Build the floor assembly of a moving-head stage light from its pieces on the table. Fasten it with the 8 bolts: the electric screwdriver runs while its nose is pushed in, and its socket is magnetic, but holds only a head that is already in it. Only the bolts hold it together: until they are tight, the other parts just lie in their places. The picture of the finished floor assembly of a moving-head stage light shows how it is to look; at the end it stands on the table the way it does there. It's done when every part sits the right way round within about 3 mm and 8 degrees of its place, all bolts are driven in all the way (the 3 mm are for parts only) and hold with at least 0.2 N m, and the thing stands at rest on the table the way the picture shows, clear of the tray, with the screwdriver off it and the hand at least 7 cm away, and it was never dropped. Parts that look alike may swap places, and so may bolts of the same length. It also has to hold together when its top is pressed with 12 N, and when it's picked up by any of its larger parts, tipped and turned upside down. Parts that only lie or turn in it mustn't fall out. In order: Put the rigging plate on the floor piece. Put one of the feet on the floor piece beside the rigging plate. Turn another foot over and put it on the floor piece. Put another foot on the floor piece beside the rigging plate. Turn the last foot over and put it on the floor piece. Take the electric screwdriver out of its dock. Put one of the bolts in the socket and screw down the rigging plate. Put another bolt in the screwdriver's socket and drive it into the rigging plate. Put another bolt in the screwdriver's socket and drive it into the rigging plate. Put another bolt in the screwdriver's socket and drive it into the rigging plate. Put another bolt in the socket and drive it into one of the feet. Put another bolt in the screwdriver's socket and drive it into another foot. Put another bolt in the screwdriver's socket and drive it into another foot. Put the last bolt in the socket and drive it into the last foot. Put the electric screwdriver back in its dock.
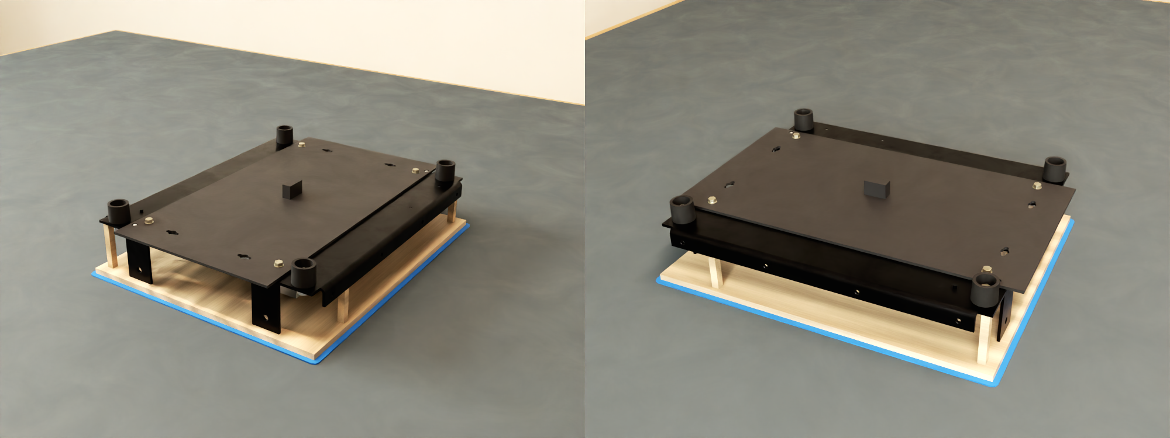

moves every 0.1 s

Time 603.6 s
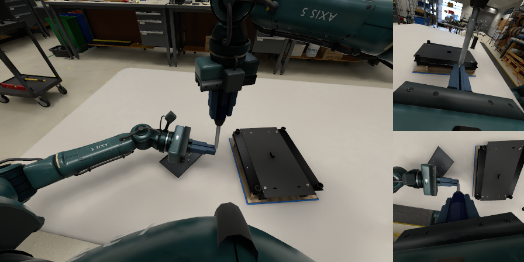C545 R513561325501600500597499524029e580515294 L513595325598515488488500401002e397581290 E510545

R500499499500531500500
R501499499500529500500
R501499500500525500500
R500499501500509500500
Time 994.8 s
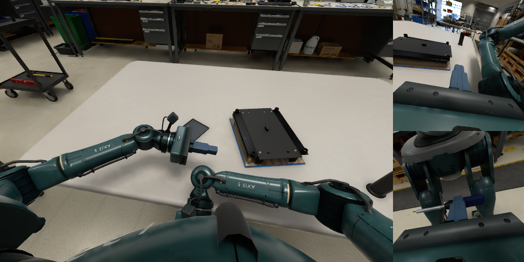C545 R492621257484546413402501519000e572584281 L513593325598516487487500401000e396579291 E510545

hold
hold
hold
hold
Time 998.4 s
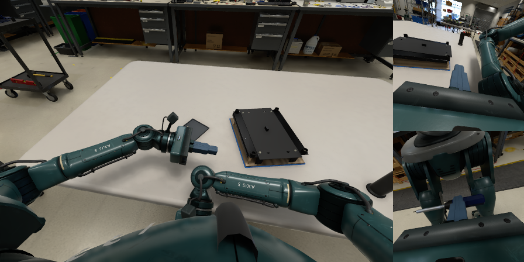C545 R492621257484546413402501519000e572584281 L513593325598516487487500401000e396579291 E510545

hold
hold
hold
hold
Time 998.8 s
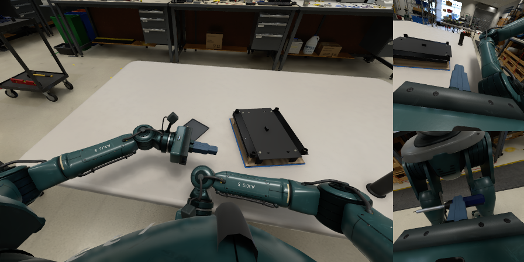C545 R492621257484546413402501519000e572584281 L513593325598516487487500401000e396579291 E510545

hold
hold
hold
hold
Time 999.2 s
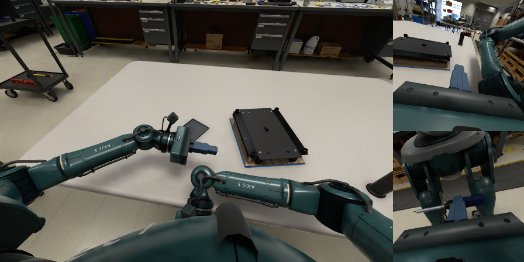C545 R492621257484546413402501519000e572584281 L513593325598516487487500401000e396579291 E510545

hold
hold
hold
hold
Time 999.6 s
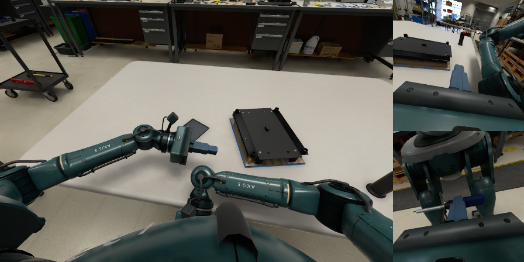C545 R492621257484546413402501519000e572584281 L513593325598516487487500401000e396579291 E510545

hold
hold
hold
hold
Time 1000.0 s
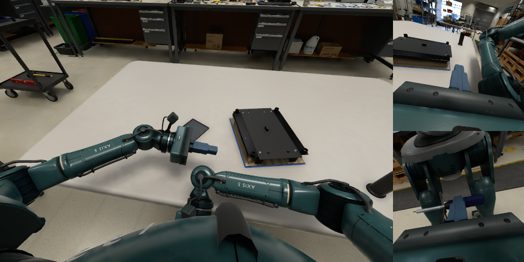C545 R492621257484546413402501519000e572584281 L513593325598516487487500401000e396579291 E510545

hold
hold
hold
hold
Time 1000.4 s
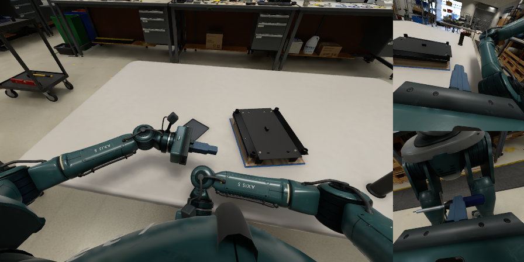C545 R492621257484546413402501519000e572584281 L513593325598516487487500401000e396579291 E510545

hold
hold
hold
hold
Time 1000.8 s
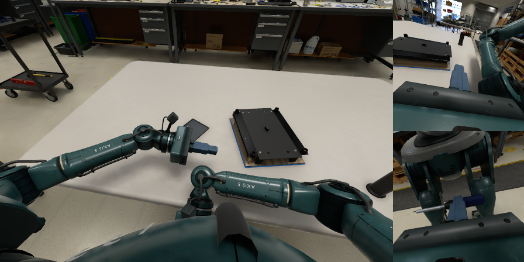C545 R492621257484546413402501519000e572584281 L513593325598516487487500401000e396579291 E510545

hold
hold
hold
hold
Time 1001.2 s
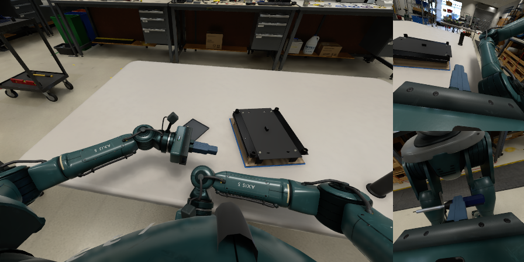C545 R492621257484546413402501519000e572584281 L513593325598516487487500401000e396579291 E510545

hold
hold
hold
hold
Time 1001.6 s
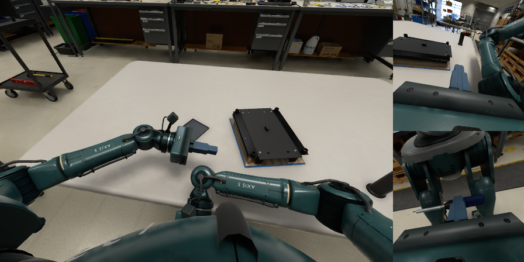C545 R492621257484546413402501519000e572584281 L513593325598516487487500401000e396579291 E510545

hold
hold
hold
hold
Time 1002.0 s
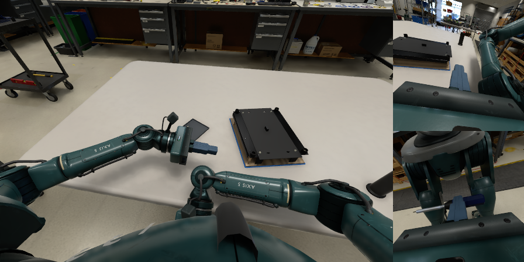C545 R492621257484546413402501519000e572584281 L513593325598516487487500401000e396579291 E510545

hold
hold
hold
hold
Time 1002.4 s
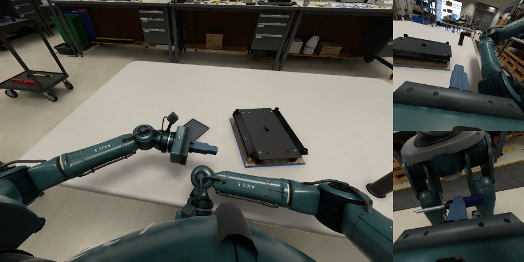C545 R492621257484546413402501519000e572584281 L513593325598516487487500401000e396579291 E510545

hold
hold
hold
hold
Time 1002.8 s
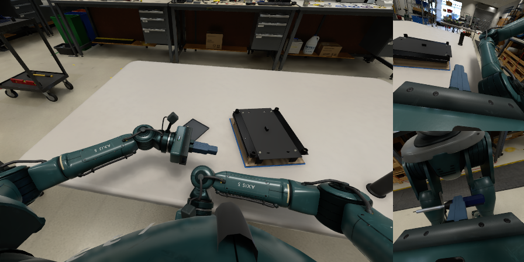C545 R492621257484546413402501519000e572584281 L513593325598516487487500401000e396579291 E510545

hold
hold
hold
hold
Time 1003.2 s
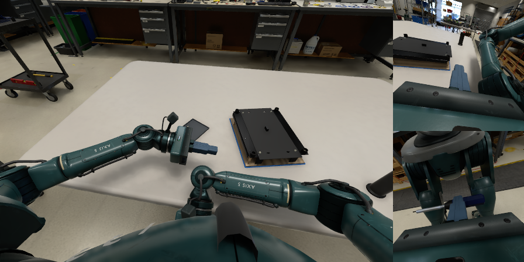C545 R492621257484546413402501519000e572584281 L513593325598516487487500401000e396579291 E510545

hold
hold
hold
hold
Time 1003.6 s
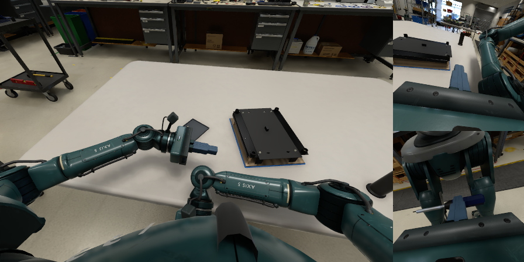C545 R492621257484546413402501519000e572584281 L513593325598516487487500401000e396579291 E510545

hold
hold
hold
hold
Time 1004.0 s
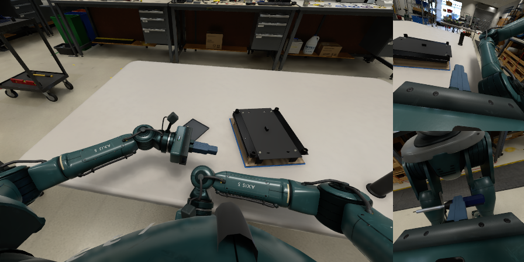C545 R492621257484546413402501519000e572584281 L513593325598516487487500401000e396579291 E510545

hold
hold
hold
hold
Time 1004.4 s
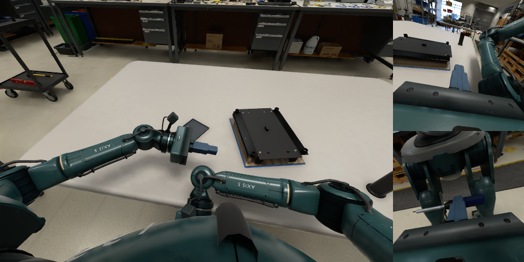C545 R492621257484546413402501519000e572584281 L513593325598516487487500401000e396579291 E510545

hold
hold
R500500499
R499501497
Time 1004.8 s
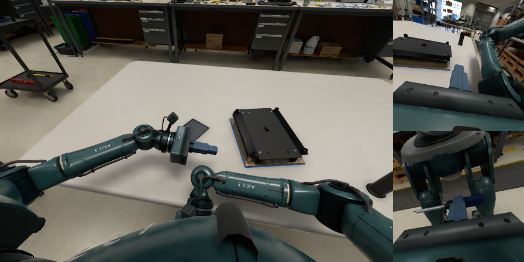C545 R492621257484546413402501519000e572584281 L513593325598516487487500401000e396579291 E510545

R498502495
R498502494
R499502494
R499502495
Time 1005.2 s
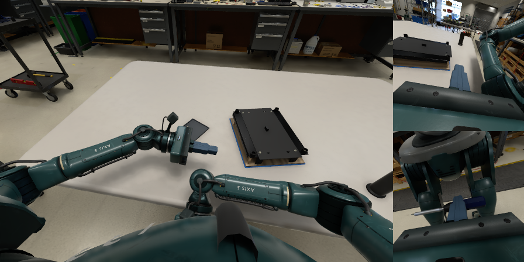C545 R491622255484546413402501519000e572585280 L513593325598516487487500401000e396579291 E510545

R499501496
hold
hold
hold
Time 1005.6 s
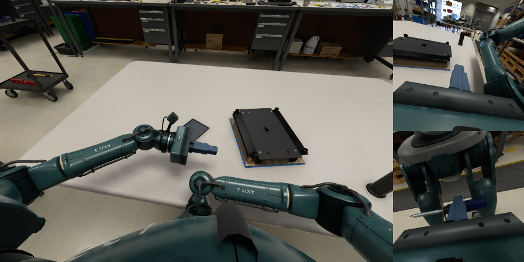C545 R491622254484546413402501519000e572585280 L513593325598516487487500401000e396579291 E510545

hold
hold
hold
hold
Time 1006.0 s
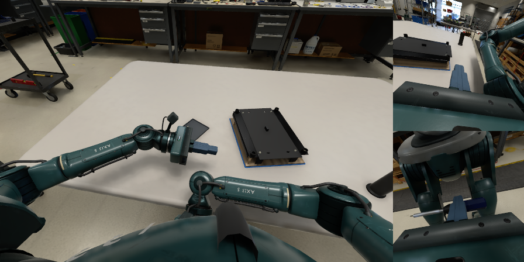C545 R491622254484546413402501519000e572585280 L513593325598516487487500401000e396579291 E510545

R500502501
R500503501
R500503500
R500503500
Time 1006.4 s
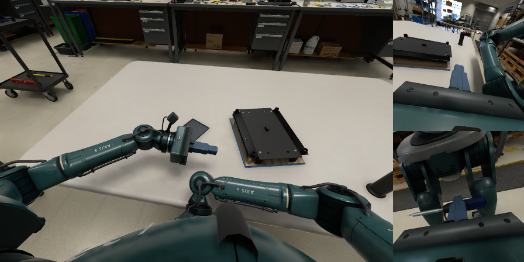C545 R491623254484546413402501519000e571585280 L513593325598516487487500401000e396579291 E510545

hold
R500502500
R500503500
R500503499
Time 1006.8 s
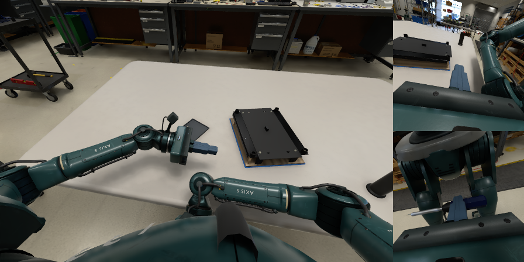C545 R491624254484546413402501519000e571586279 L513593325598516487487500401000e396579291 E510545

R500502499
R500503499
R500500500
hold
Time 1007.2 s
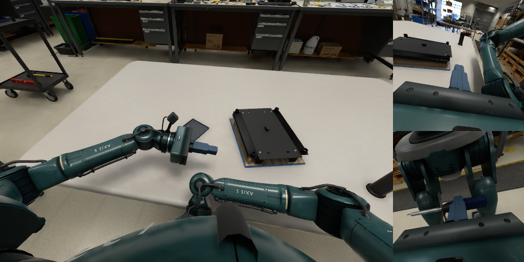C545 R491624254484546413402501519000e571586279 L513593325598516487487500401000e396579291 E510545

hold
hold
hold
hold
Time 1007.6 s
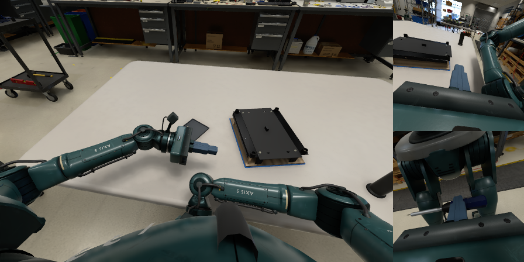C545 R491624254484546413402501519000e571586279 L513593325598516487487500401000e396579291 E510545

hold
hold
hold
R500501500
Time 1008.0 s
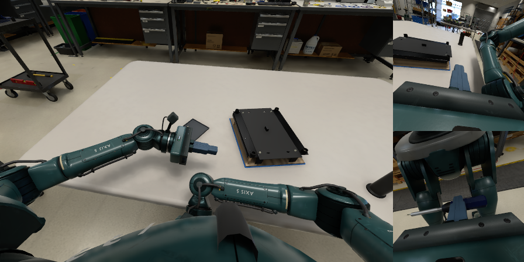C545 R491624254484546413402501519000e571586279 L513593325598516487487500401000e396579291 E510545

R500501501
R500501504
R501502505
R500502506
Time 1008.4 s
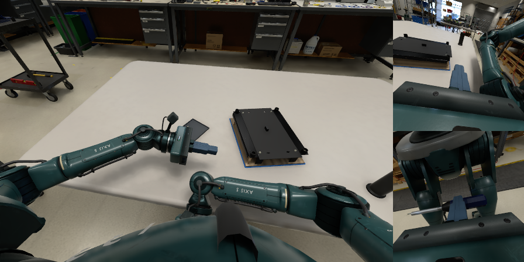C545 R492624255484546413402501519000e571586279 L513593325598516487487500401000e396579291 E510545

R500502505
R500501505
R501501505
R501501504
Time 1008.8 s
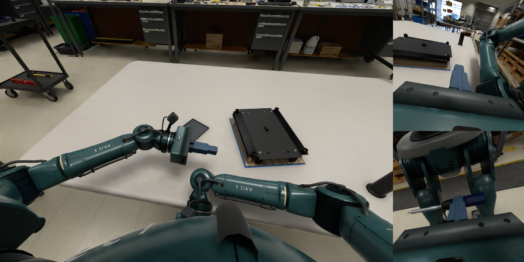C545 R492625257484546413402501519000e571585280 L513593325598516487487500401000e396579291 E510545

R501501504
R501500505
R501498504
R500496503
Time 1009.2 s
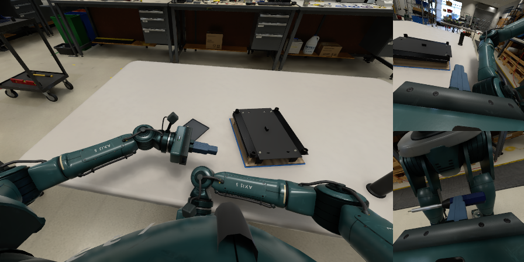C545 R492625259484546413402501519000e570585280 L513593325598516487487500401000e396579291 E510545

R500495502
R500494500
R500494499
R499495498
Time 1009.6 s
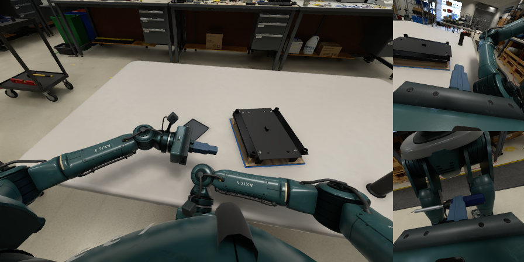C545 R492622260484546413402501519000e571584281 L513593325598516487487500401000e396579291 E510545

hold
hold
hold
hold
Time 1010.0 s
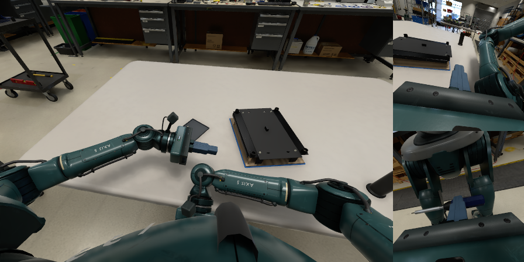C545 R492622259484546413402501519000e571584281 L513593325598516487487500401000e396579291 E510545

hold
hold
hold
hold
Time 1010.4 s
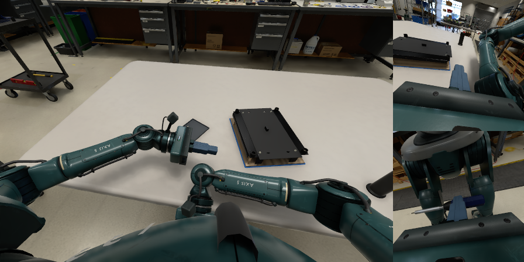C545 R492622259484546413402501519000e571584281 L513593325598516487487500401000e396579291 E510545

hold
hold
hold
hold
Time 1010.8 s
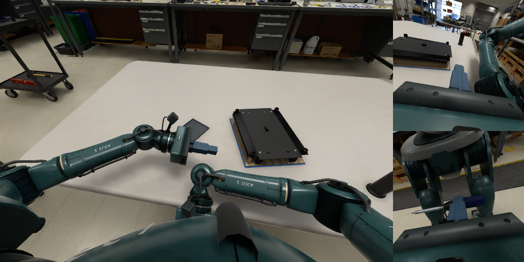C545 R492622259484546413402501519000e571584281 L513593325598516487487500401000e396579291 E510545

hold
hold
hold
hold
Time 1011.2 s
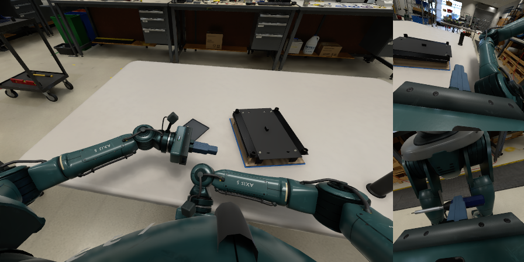C545 R492622259484546413402501519000e571584281 L513593325598516487487500401000e396579291 E510545

hold
hold
hold
hold
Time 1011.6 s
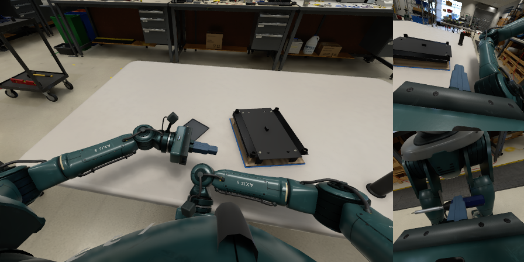C545 R492622259484546413402501519000e571584281 L513593325598516487487500401000e396579291 E510545

hold
hold
hold
hold
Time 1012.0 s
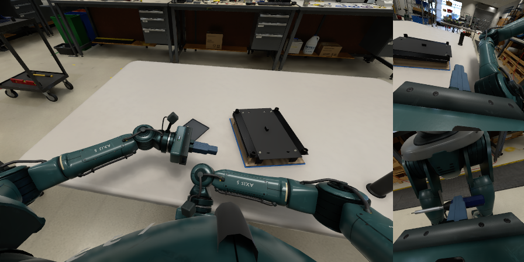C545 R492622259484546413402501519000e571584281 L513593325598516487487500401000e396579291 E510545

hold
hold
hold
hold
